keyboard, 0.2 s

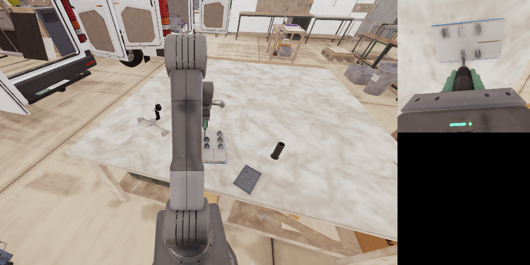R 37 574 685, 0 100 0, -4 0 -100, 33. Base. Camera 736, 0 68 73, 100 0 0

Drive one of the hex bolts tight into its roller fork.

> w1 x10
